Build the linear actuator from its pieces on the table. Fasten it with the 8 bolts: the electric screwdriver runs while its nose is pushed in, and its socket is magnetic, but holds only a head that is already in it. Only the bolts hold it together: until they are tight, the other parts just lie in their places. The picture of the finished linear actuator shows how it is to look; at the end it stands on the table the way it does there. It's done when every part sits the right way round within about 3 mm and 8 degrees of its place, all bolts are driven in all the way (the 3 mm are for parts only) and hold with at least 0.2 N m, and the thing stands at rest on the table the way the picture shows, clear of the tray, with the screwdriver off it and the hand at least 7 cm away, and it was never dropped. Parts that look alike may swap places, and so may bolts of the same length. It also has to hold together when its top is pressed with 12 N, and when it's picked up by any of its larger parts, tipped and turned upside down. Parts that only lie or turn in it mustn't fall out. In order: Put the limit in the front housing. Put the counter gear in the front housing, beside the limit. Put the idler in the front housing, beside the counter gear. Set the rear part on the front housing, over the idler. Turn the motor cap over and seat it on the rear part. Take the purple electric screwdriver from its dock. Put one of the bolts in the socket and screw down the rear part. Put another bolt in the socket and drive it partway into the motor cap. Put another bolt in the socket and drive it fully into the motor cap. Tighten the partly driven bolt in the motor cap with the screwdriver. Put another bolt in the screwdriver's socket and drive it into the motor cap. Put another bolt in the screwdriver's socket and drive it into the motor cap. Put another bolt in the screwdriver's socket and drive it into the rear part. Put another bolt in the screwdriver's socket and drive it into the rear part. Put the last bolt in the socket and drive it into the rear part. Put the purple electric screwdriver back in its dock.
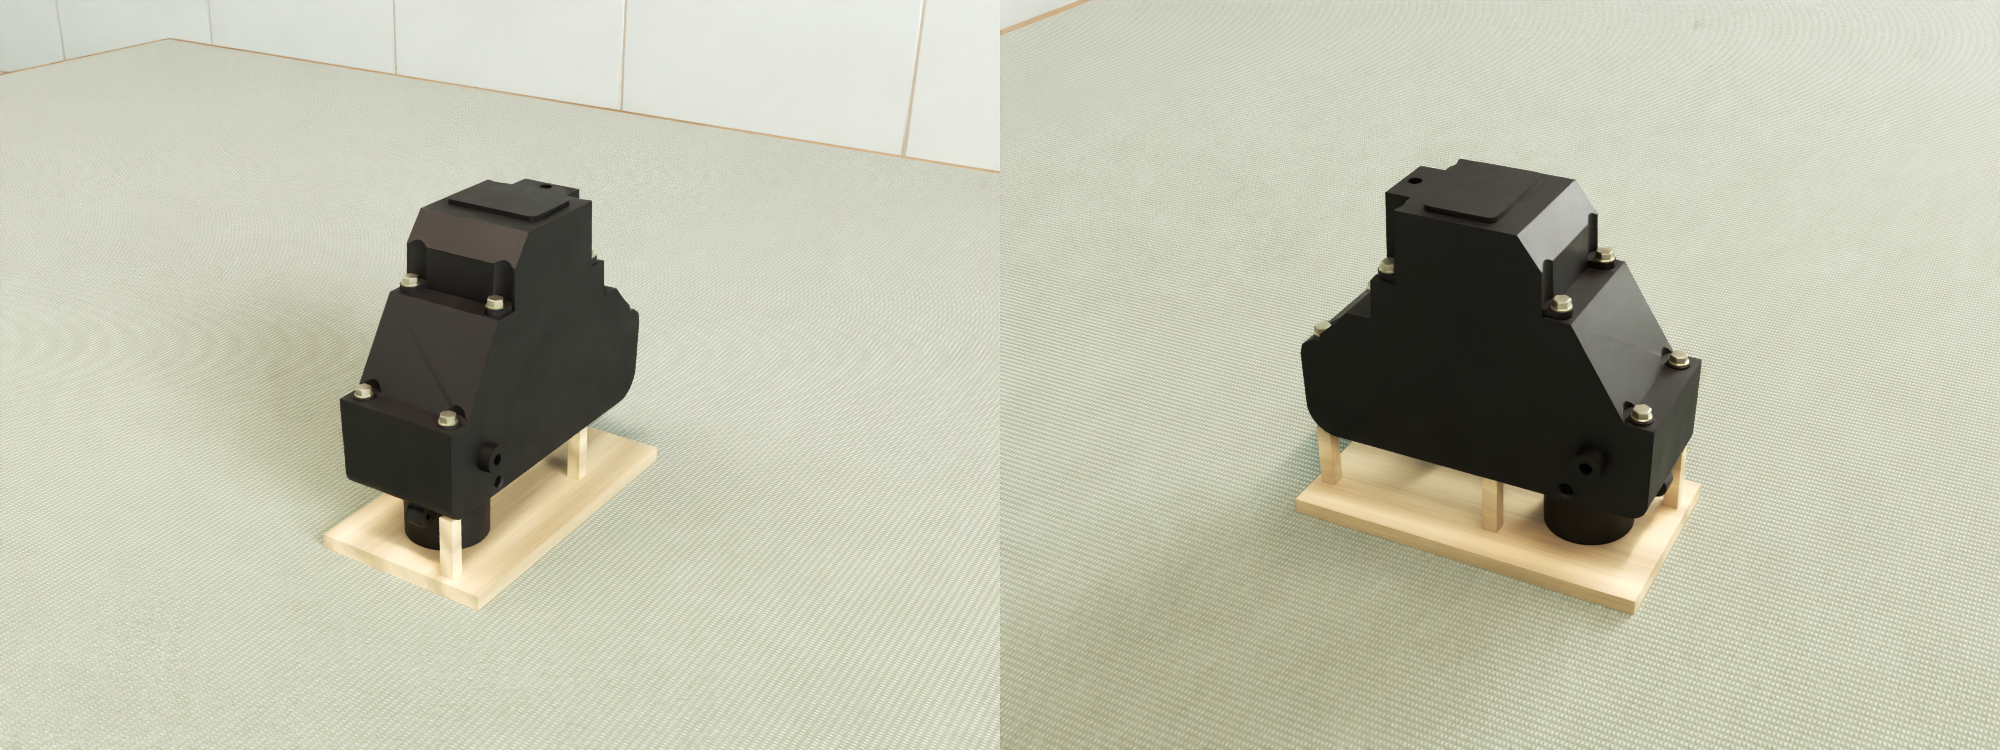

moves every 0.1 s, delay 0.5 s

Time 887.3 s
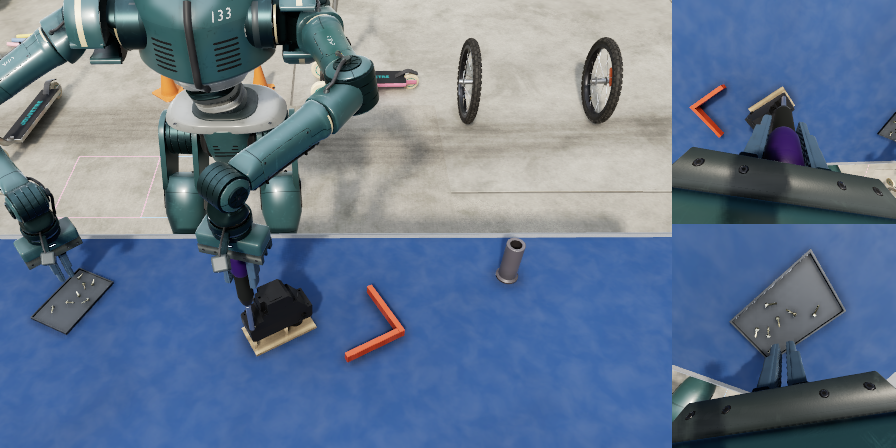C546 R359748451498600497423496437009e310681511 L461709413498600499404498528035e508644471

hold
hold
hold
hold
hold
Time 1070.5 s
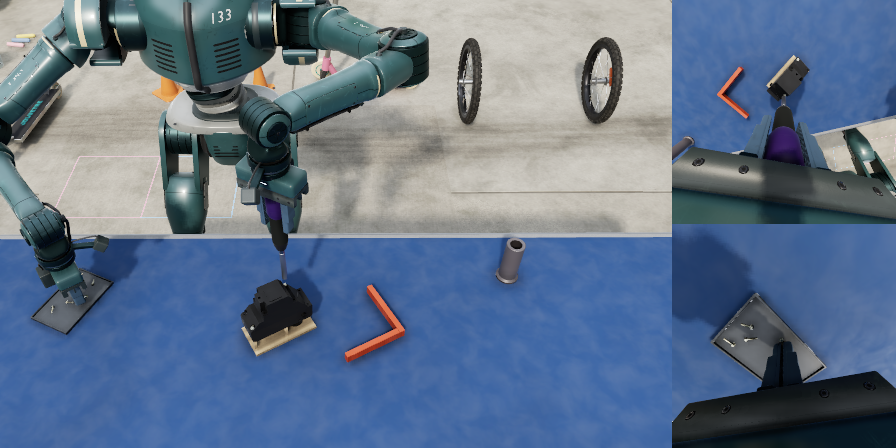C546 R368754444503600497556496417002e320687501 L476694432498600500413498549035e531638483

hold
hold
L500499500
hold
hold
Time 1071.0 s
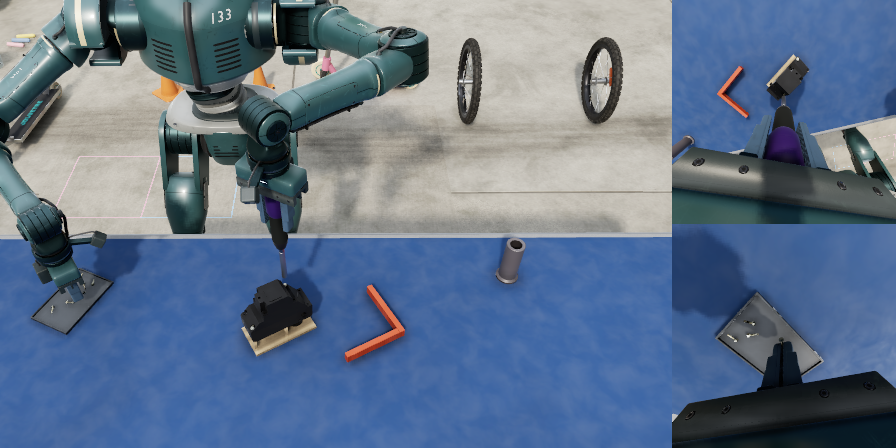C546 R368751444503600497556496417002e319686501 L476693432498600501413498549035e531638483

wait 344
R501499501500500499500 L499497500
R502497501501500498500 L497494501500499500500
R506495502503501495500 L490490504500496500500
R511494502505501492500 L481488506500493500500
R516495503507501488500 L468490508500490500500
R519495504509501486500 L459494509500487500500
R520495505509501485500 L454497511500485500500
R520494504509502485500 L453499511500485500500
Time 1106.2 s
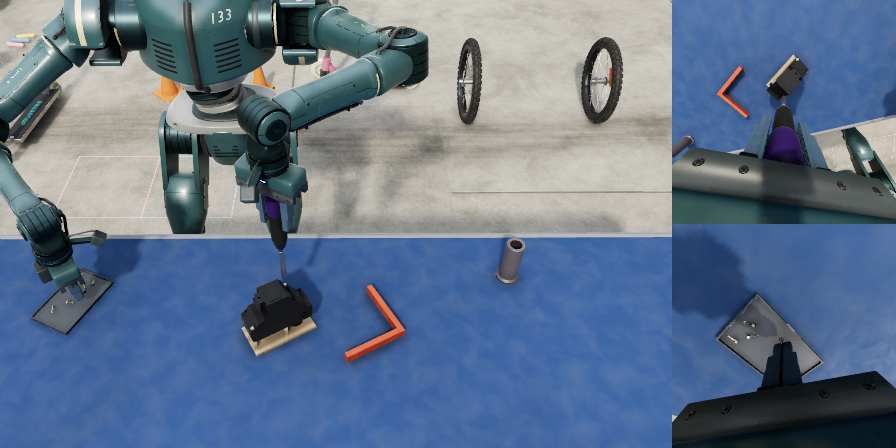C546 R369751444504600498556496417002e319686501 L475693432498600501412498548035e530638483

R521493504509502484500 L453499509500485500500e467492488
R521493504509501484500 L454498507500484501500
R521493504509501485500 L453498508500484501500
R520493504509502485500 L452499511500485500500
R520492503509502485500 L452498514500485500500
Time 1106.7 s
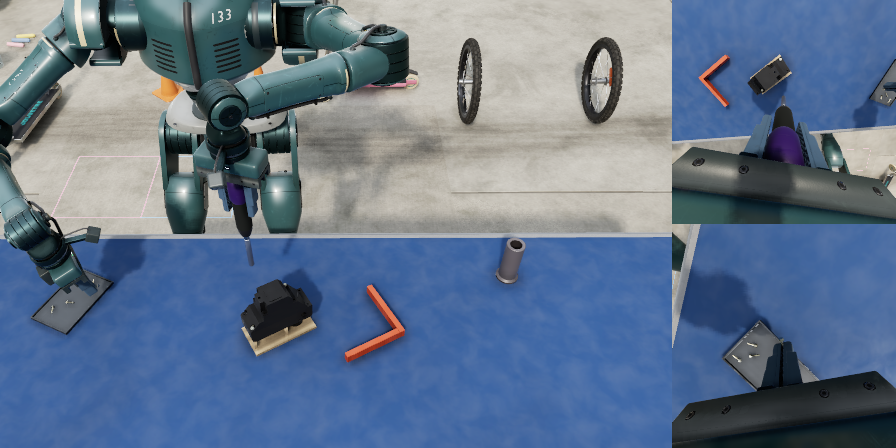C546 R377747446526596511553495416002e321687500 L458689437498600500404498529035e520634478

R519492504509501485500 L454497515500485500500
R520492504509501485500 L458497513499486500500
R519492503509502485500 L465498509499489500500
R520492503509502485500 L478498506500493501500
R520492503509501485500 L490498503500496501500
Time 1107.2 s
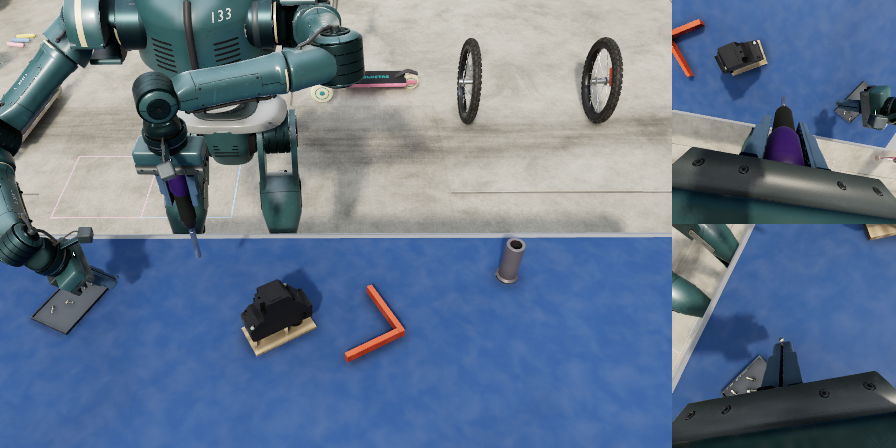C546 R388742447553581525549495413002e325691498 L432689443498600499400498500035e500631472

R519492504509501485500
R518492503509502485500
R517492504509502485500
R517492503509501486500
R516493503508501487500 L500499500
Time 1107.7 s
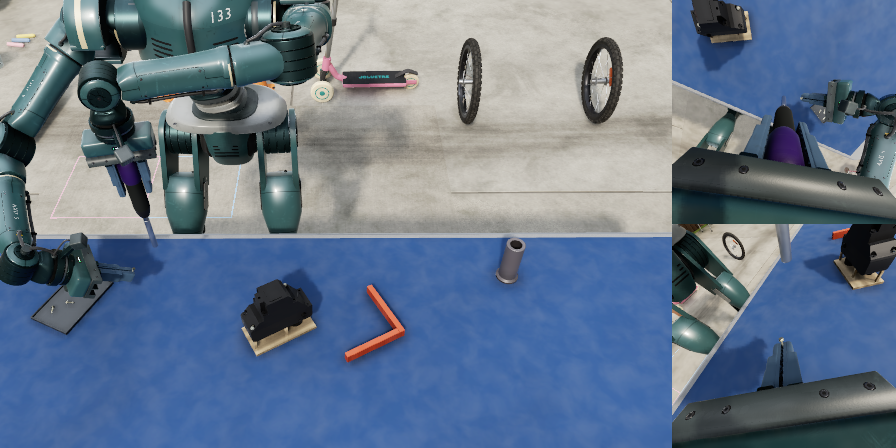C546 R398736448574557535545496411002e332696497 L412688449498600498403498478035e482629472

R513494502507501489500
R508496501504501493500
R504497500502500497500
R501499501501500499500
hold
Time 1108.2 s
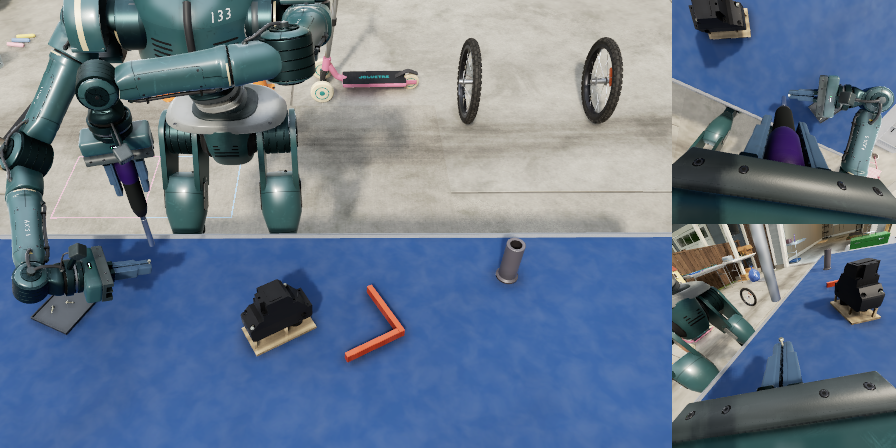C546 R407732449587528540542499409002e340701496 L411688449498600498403497476035e481629472

hold
hold
hold
hold
hold
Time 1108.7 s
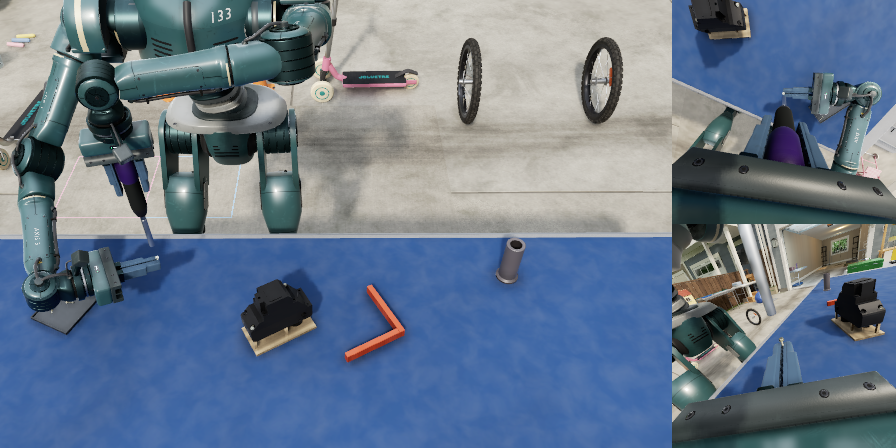C546 R410730450590514541542501409002e344703496 L411688449498600498403497476035e481629472

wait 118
L500501500
L500504499
L499509499
L499512500
L500514500
L501512500
L501509501
L501506501
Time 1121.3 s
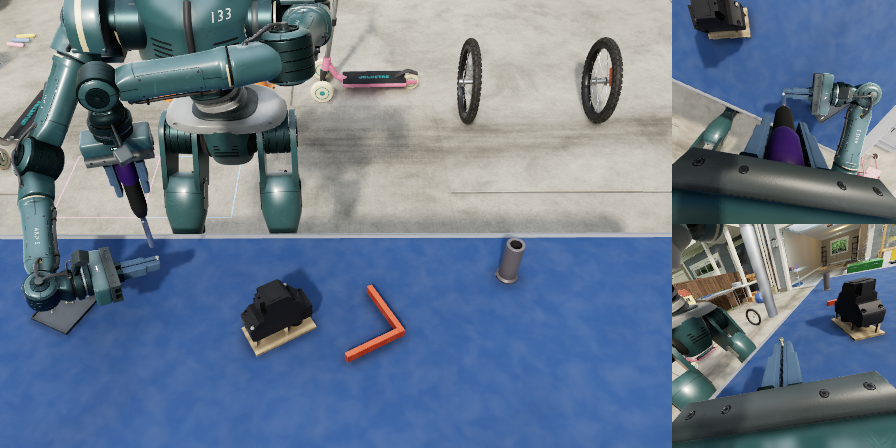C546 R410730450590514541541501409002e344704496 L411689449498600498403497476035e481630472

L501503500
R500499500 L500501500
L500501501500504500500
L500500501500509500500
L500500501500520500500
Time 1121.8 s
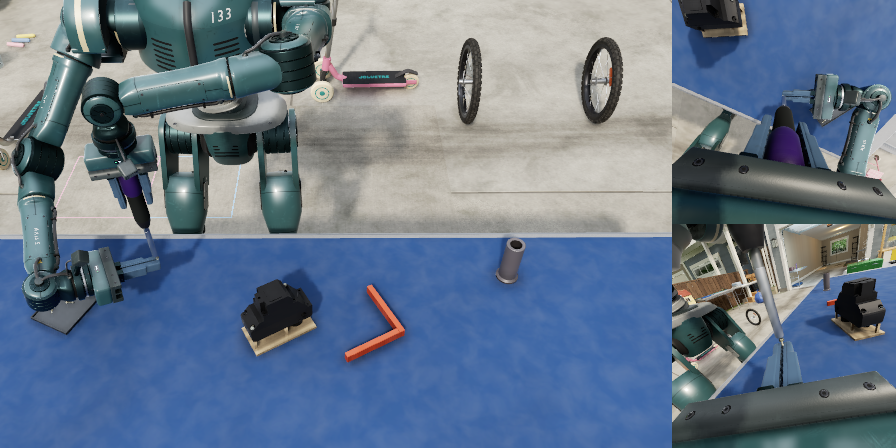C546 R410730450590514541541501409002e344704496 L411696449498600498403497476035e482633471

L500500500500530499500
L500501500500536499500
L499501500500537500500
R500499500500500499500 L500500500500538500500
L500500500500538500500
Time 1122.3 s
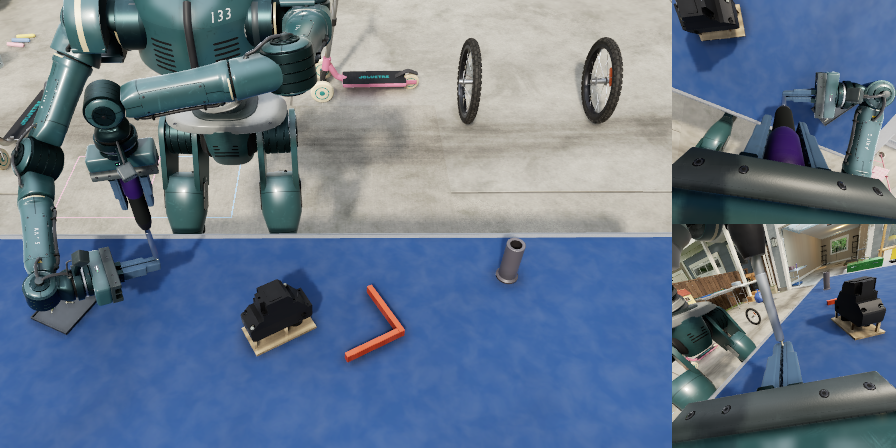C546 R410730450590515541541501409002e344704496 L411697449497600498402497483035e482634471

L500500500500537500500
L499499500500535500500
L499499500500527500500
L500499500500515500500
L500499500500500500500
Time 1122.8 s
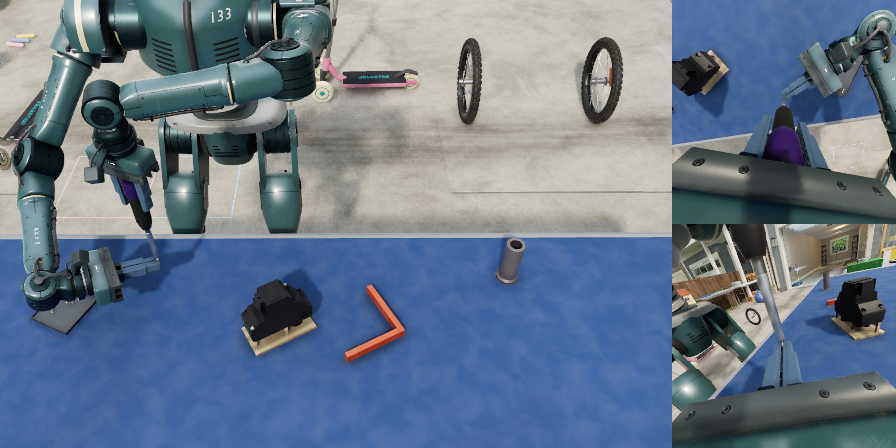C546 R410730450590515541541500409001e344704496 L410697448498600500411498546035e482636470

L500499500500489500500
L500500500500490500500
L500499500499496500500
hold
L500499500
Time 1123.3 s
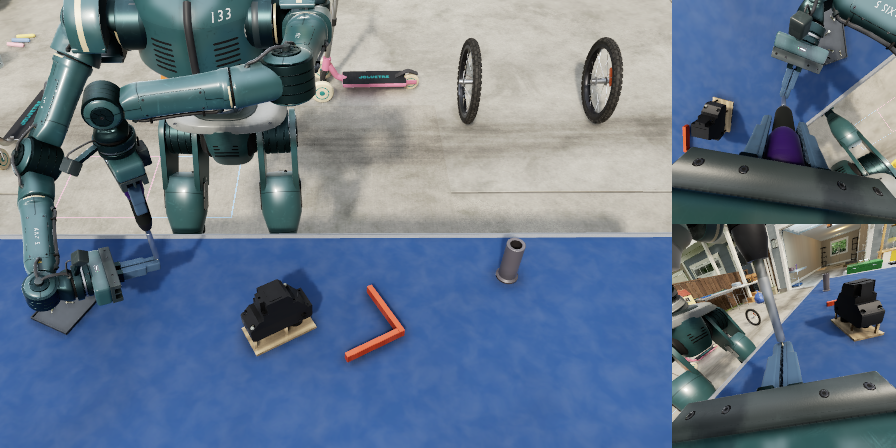C546 R410730450590514541541500409002e344704496 L409697448498600502448498585035e482638470

R500500500
hold
hold
hold
hold
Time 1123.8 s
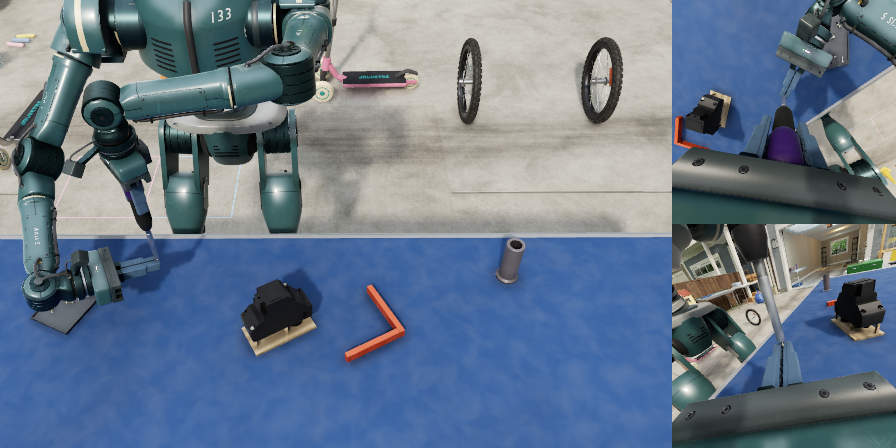C546 R410730450590514541541500409002e344704496 L410697448498600501439498579035e482638470

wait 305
R500500500500500500514
R500500500500500500508
hold
hold
R499500500 L500498500
R498500499 L500496500
R493501496 L502492499
R485502493499499501500 L506486498
R480502491496497502500 L514485493
R479503492493495504500 L526488487
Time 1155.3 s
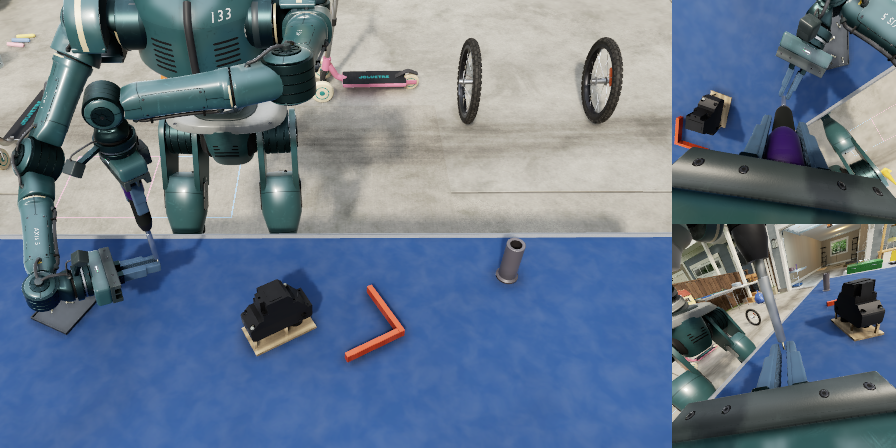C546 R410730450590514541541500409009e344704496 L410697448498600501439498579035e482638470

R480505494490493506500 L536491482
R482506496488491507500 L540492479
R483506497487490508500 L541493477
R483507497487490508500 L541495477
R482507497487490507500 L541496477
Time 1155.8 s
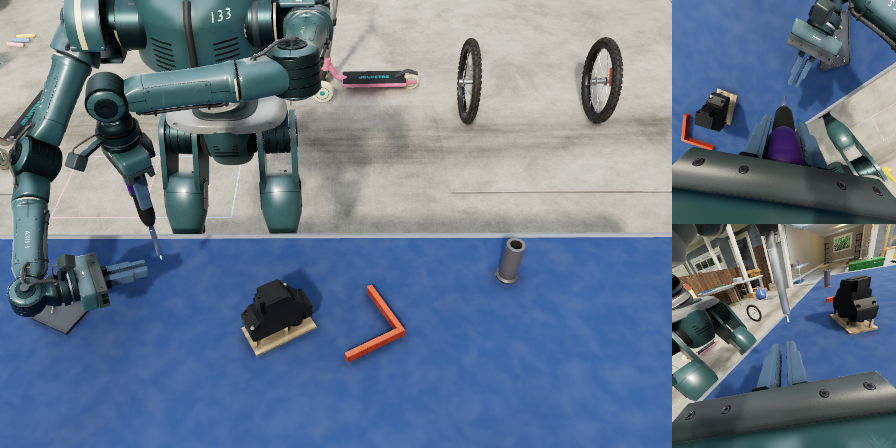C546 R403731447589518543544497410009e345701493 L414692446498600501439498579035e484636470

R482507496487490507500 L541495478
R482507496487490508500 L541494478
R482507496486490508500 L541494478
R482506496486490508500 L541494478
R481506496487491508500 L539495479
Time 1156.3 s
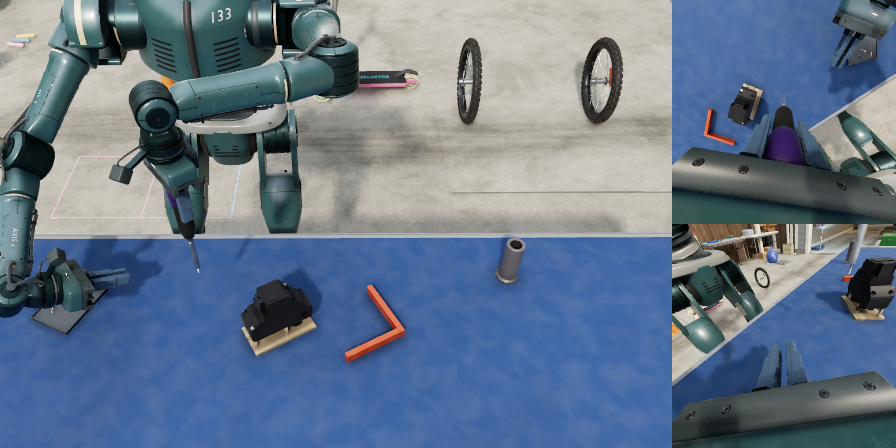C546 R394734445578537550558486420009e344694488 L434689435498600501439498579035e500635471

R481506494487491507500 L532500483
R481505493487490507500 L521508489
R482504493487490507500 L509511494e502502501
R481505493486490508500 L503508497
R480505493486490508500 L500502499
